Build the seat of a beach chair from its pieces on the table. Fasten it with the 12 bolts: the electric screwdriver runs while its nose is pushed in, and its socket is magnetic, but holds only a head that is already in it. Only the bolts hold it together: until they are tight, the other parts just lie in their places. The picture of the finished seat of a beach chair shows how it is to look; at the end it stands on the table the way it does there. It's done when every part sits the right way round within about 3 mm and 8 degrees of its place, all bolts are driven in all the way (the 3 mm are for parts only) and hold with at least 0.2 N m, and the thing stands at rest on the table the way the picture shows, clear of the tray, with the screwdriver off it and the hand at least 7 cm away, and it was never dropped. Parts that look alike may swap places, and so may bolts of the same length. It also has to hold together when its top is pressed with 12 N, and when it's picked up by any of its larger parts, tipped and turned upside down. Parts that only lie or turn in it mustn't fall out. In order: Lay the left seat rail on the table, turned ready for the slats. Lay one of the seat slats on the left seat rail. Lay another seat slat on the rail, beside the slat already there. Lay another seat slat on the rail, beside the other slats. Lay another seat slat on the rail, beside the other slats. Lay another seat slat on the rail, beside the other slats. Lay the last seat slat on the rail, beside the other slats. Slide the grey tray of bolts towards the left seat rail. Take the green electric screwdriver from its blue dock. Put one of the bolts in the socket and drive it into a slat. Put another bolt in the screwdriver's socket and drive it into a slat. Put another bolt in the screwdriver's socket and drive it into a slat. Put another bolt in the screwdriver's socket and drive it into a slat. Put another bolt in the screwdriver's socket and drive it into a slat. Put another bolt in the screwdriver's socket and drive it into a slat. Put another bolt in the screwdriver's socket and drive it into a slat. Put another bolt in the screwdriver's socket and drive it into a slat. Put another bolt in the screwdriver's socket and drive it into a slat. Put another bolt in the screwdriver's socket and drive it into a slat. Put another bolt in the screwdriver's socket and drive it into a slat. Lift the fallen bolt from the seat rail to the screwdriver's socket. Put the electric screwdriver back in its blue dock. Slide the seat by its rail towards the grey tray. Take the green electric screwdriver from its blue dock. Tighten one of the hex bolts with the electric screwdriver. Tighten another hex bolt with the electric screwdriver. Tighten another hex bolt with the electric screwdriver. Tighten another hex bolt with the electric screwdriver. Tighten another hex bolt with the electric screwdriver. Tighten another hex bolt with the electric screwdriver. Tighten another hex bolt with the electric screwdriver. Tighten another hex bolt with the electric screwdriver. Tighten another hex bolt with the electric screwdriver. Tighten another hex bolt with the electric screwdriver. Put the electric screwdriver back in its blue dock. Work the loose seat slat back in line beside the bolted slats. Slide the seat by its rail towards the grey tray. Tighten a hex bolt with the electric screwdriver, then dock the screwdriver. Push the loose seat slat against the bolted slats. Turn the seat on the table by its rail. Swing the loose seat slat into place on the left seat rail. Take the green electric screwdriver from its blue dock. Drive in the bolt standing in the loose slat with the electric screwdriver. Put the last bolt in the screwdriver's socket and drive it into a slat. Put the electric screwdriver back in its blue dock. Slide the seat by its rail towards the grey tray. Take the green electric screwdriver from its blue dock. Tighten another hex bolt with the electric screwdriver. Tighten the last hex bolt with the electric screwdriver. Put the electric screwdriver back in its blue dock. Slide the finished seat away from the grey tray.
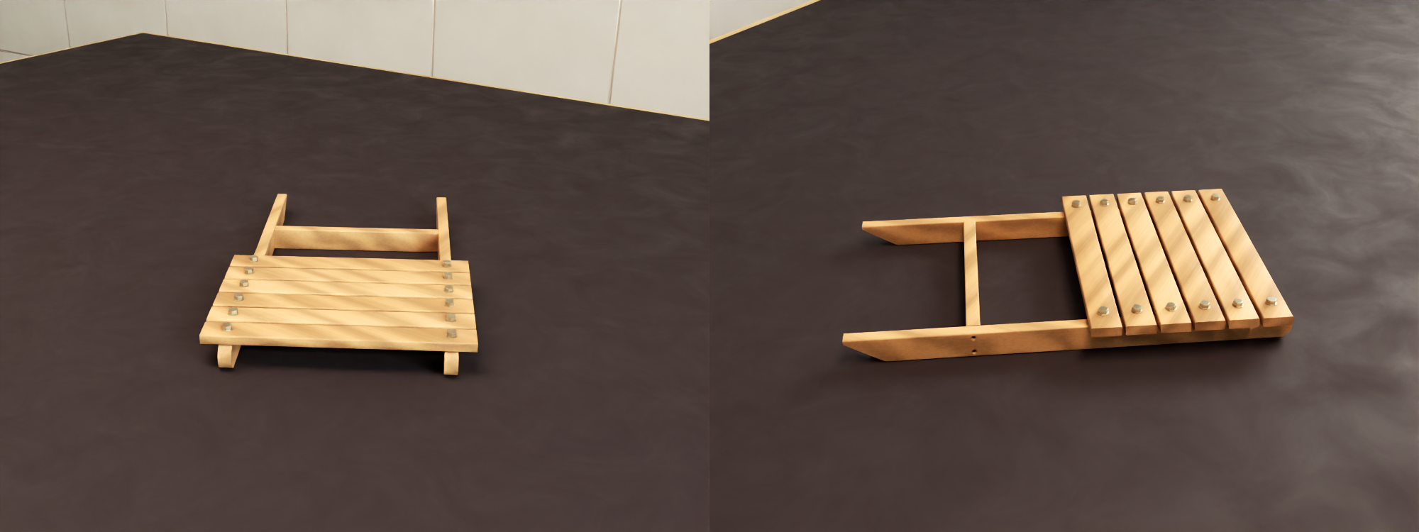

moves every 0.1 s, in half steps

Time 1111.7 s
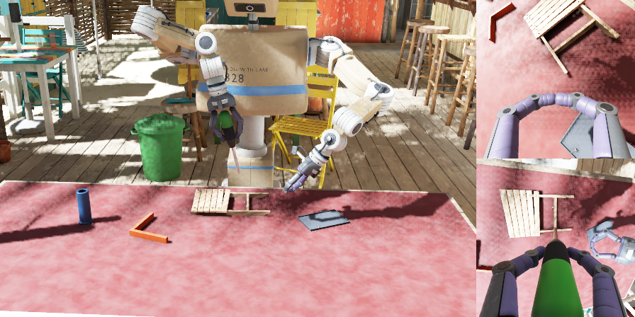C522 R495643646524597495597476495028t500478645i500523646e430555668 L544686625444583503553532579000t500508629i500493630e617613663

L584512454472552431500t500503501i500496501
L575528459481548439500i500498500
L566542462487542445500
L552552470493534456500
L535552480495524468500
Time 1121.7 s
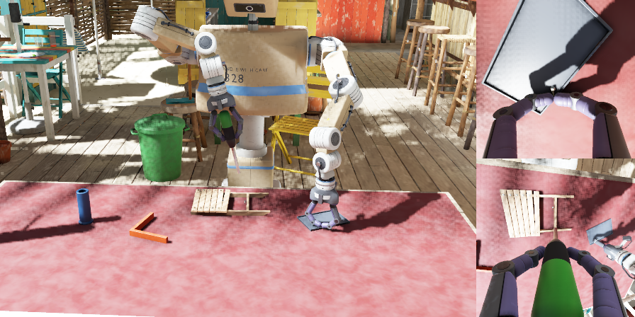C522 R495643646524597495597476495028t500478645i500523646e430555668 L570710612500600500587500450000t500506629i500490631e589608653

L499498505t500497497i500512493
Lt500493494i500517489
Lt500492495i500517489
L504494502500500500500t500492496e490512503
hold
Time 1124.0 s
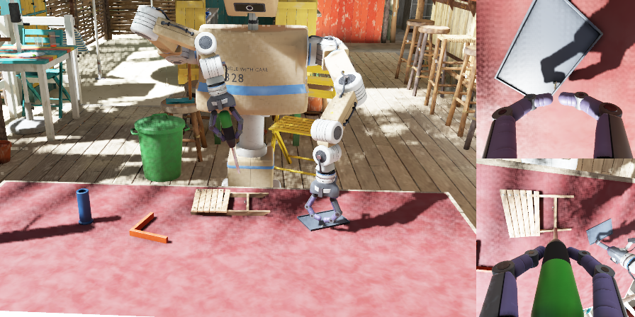C522 R495643646524597495597476495028t500478645i500523646e430555667 L570704612500600500587500450007t500512630i500489631e593604653

hold
hold
hold
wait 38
L500496504500496500500t500501500i500499500
L501496506500484500500
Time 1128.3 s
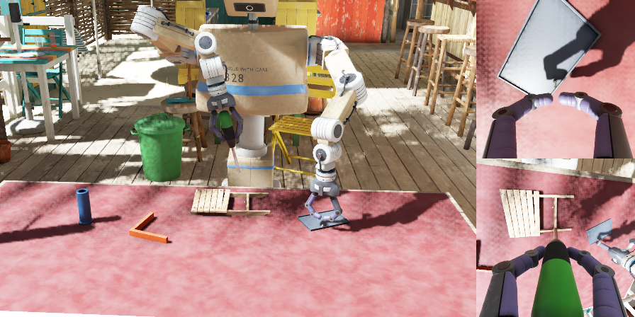C522 R495643646524597495597476495028t500478645i500523646e430555667 L570703612500600500587500450007t500512630i500489631e593604653

L502498508500470500500t500502500i500498500
L501500509500452500500
L502500511500436500500i500498500
L502498511500430500500
L502498511500434500500
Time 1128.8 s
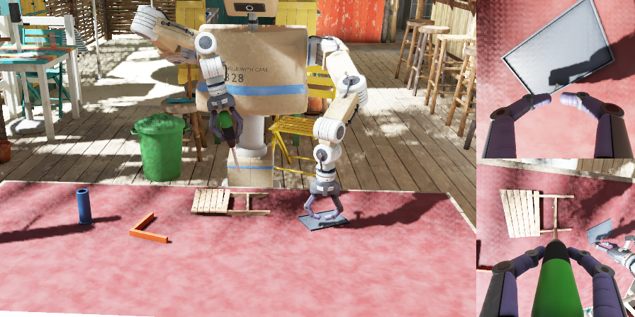C522 R495643646524597495597476495028t500478645i500523646e430555667 L570703613500600500600500494011t500514630i500486631e595607654

L502498511500448500500
L501498509500466500500t500501500
L501496506500482500500
hold
hold
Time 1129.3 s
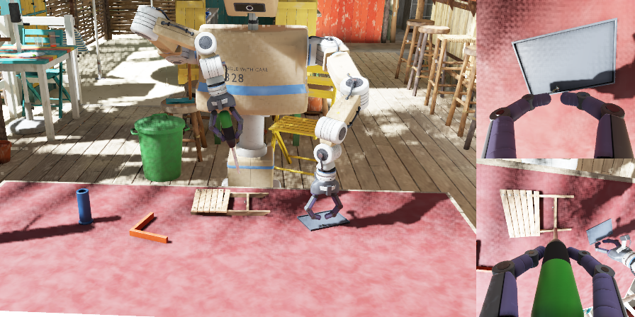C522 R495643646524597495597476495028t500478645i500523646e430555667 L570703614500600500598500522012t500515630i500486631e596608655

hold
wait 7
L500500504
L500510504
L500520504
L499520503
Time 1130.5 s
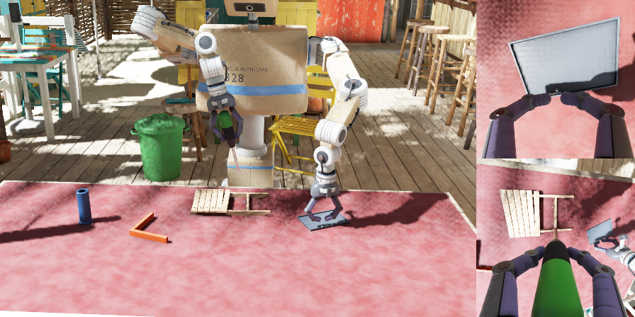C522 R495643646524597495597476495028t500478645i500523646e430555667 L571706614500600500598500521012t500515630i500486631e595610655

L497514502
hold
hold
hold
hold
hold
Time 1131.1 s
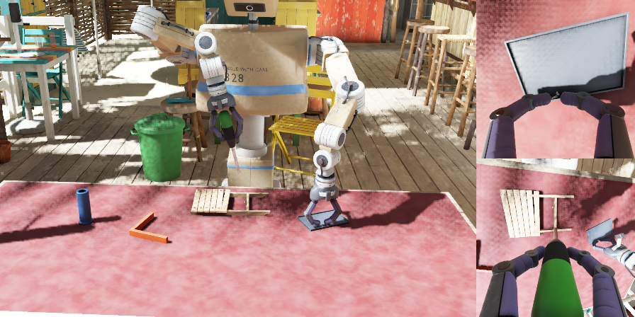C522 R495643646524597495597476495028t500478645i500523646e430555667 L570708614500600500598500521012t500515630i500486631e594611655

L499500503
L499504503
L498504504
L495498503
L494496501
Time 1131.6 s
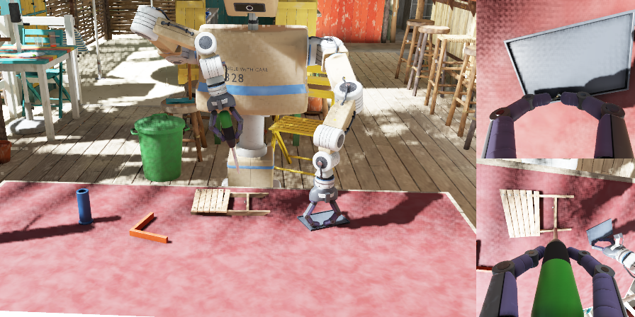C522 R495643646524597495597476495028t500478645i500523646e430555667 L569709614500600500598500521012t500515630i500486631e592612655

L494496501
L494496501
L493496504
L493496504
L492496502
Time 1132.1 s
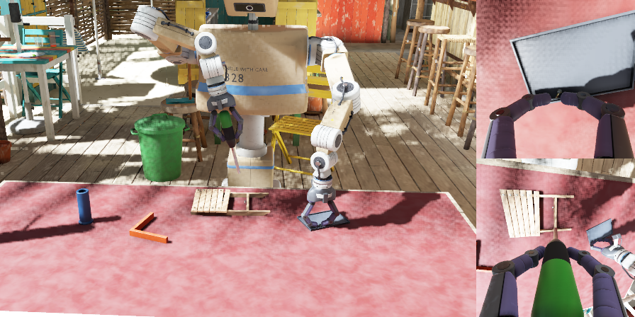C522 R495643646524597495597476495028t500478645i500523646e430555667 L568709613500600500598500521012t500515630i500486631e590612655

L495496503
L498496504
hold
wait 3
L499498505
hold
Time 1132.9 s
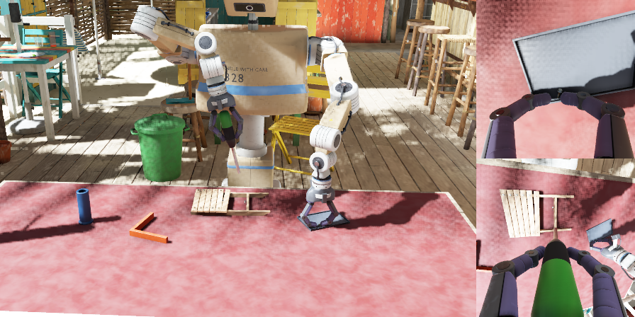C522 R495643646524597495597476495028t500478645i500523646e430555667 L567710613500600500598500522012t500515630i500486631e589612655

hold
hold
L501500506
L501502506
hold
hold
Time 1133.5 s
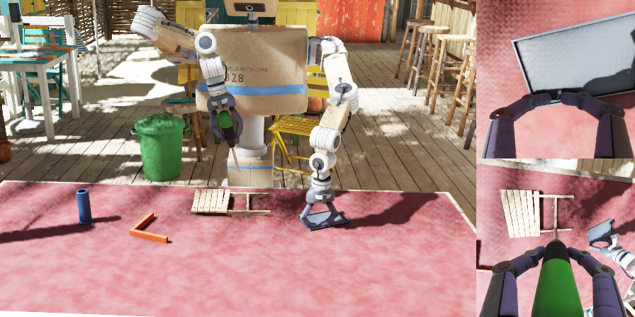C522 R495643646524597495597476495028t500478645i500523646e430555667 L567710613500600500598500521012t500515630i500486631e588612655

hold
hold
Lt500495500i500505500
hold
Lt500495500i500505500
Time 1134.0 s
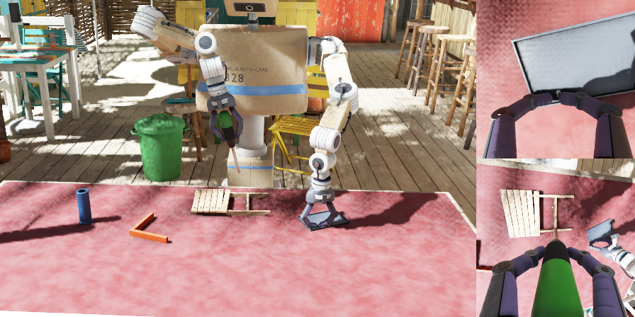C522 R495643646524597495597476495028t500478645i500523646e430555667 L567710613500600500598500521006t500511630i500489631e588612655

L500498504t500496500i500505500
Lt500497500i500505500
Lt500497500
Lt500501500i500501500
Lt500498498i500504497
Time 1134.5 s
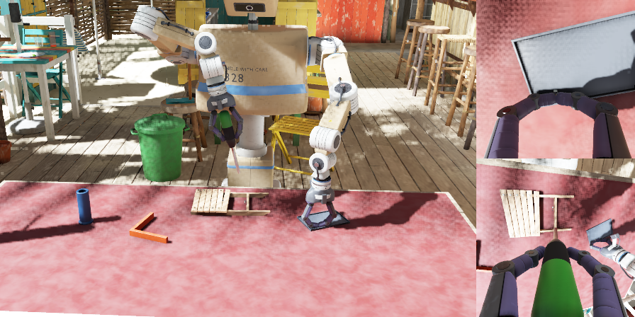C522 R495643646524597495597476495028t500478645i500523646e430555667 L567710613500600500598500521000t500508630i500493631e588612655

hold
L500498504t500497498i500505497
hold
Lt500496498i500506497
Li500507497
Lt500495497i500508496
hold
Lt500494497i500509495
Lt500493496i500510494
Li500511494
Li500511493
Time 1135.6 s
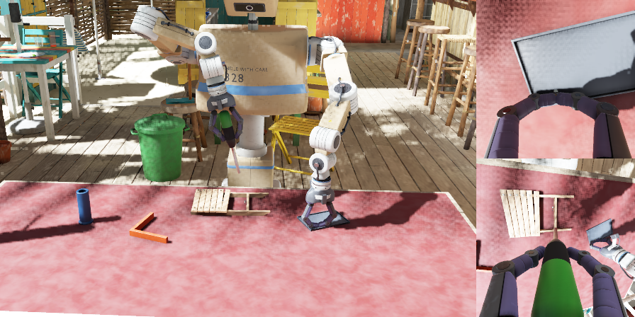C522 R495643646524597495597476495028t500478645i500523646e430555667 L567711613500600500598500521000t500508630i500494630e588613655

Lt500492495i500512492
Li500513492
Lt500491494i500514491
hold
Lt500490494i500515491
Li500515490
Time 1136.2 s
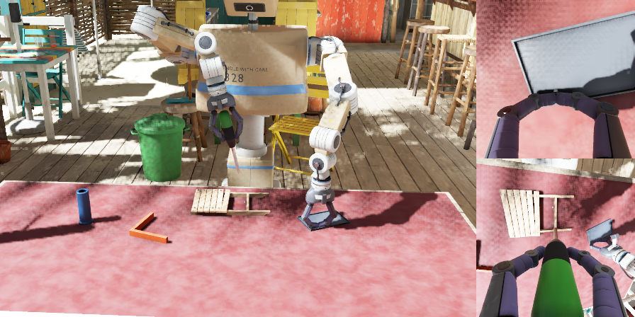C522 R495643646524597495597476495028t500478645i500523646e430555667 L567710613500600500598500521000t500508629i500494630e588612655

Lt500489493i500516489
hold
hold
hold
Lt500491494i500515490
Lt500494496i500511493
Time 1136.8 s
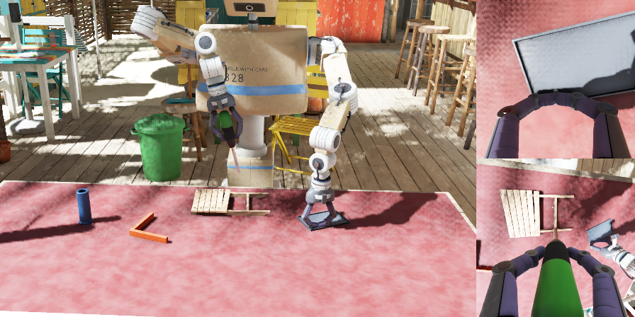C522 R495643646524597495597476495028t500478645i500523646e430555667 L567710613500600500598500521000t500507629i500494630e588612655

Lt500496498i500508496
Lt500498499i500505498
hold
hold
hold
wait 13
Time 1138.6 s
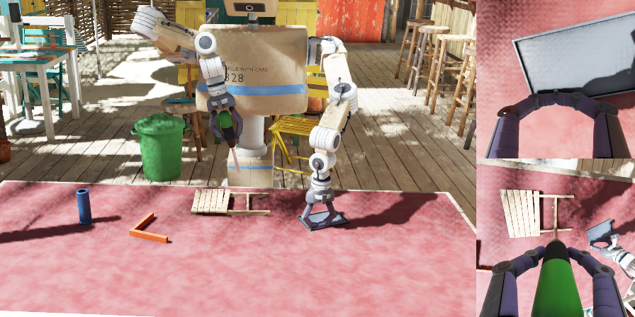C522 R495643646524597495597476495028t500478645i500523646e430555667 L567710613500600500598500521000t500507629i500494630e588612655

L500490507
L498468508
L492448509500496504500
L483440514501488513500
L469436522502476524500
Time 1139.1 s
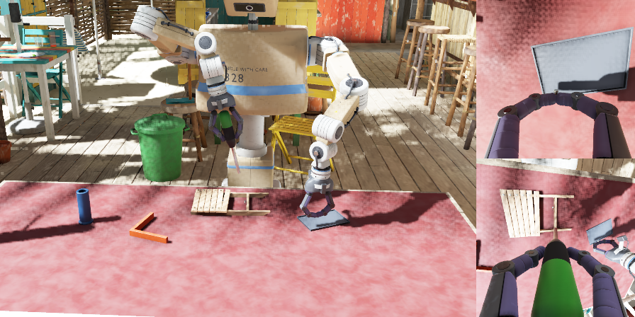C522 R495643646524597495597476495028t500478645i500523646e430555667 L564701615494600500596506527000t500507630i500495630e596608655

L455430531508464537500
L445432537514454548500i500504497
L435444544520448555500
L430460550528446560500i500505497
Ri500461479 L424474556535444565500
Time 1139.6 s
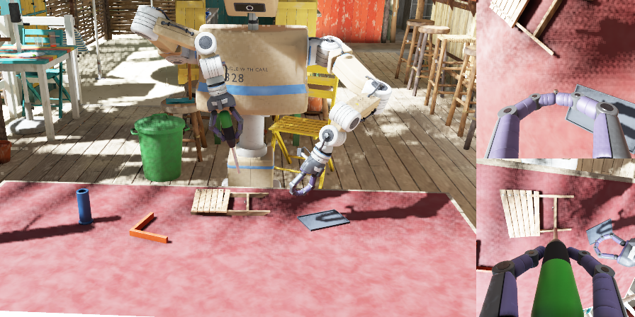C522 R495643646524597495597476495028t500478645i500523646e430555667 L547686625450587502565535567000t500507630i500495630e615613662

L422484557543448566500
L420490558547452565500
L417494560551456565500
L416498558551464561500
L414502555551472556500t500497499
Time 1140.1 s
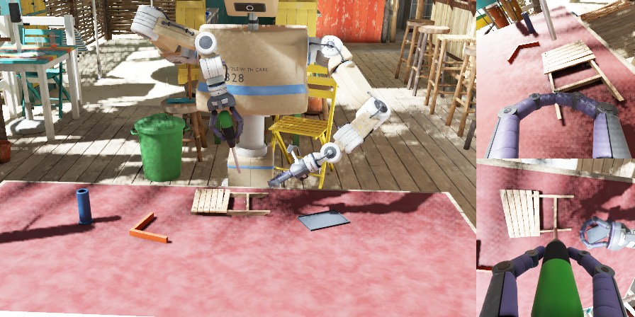C522 R495643646524597495597476495028t500478645i500523646e430555667 L525684640412547505516520597000t500507630i500495630e620632678

L415504545543480547500t500496498i500506496
L419506535534486536500i500507496
L432508523521492520500t500495497i500508495
L446508515510496510500i500509494
L458508508t500494497i500510494
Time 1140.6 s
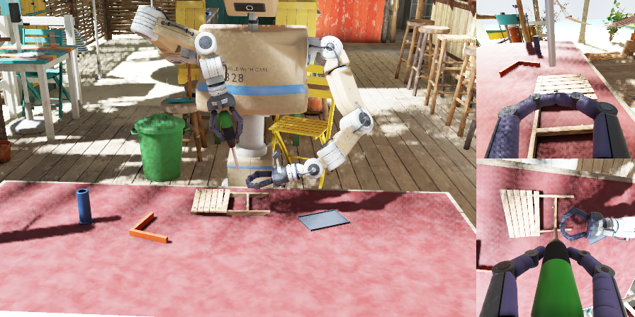C522 R495643646524597495597476495028t500478645i500523646e430555667 L507686646403525505505500600000t500507630i500495630e607644683

L472504507t500495497i500509494
L486500504t500498499i500505497
hold
L501498502
hold
hold
hold
hold
hold
hold
hold
hold
hold
hold
hold
hold
hold
hold
hold
hold
hold
hold
hold
hold
hold
hold
hold
hold
hold
hold
hold
hold
hold
hold
hold
hold
Li500506496
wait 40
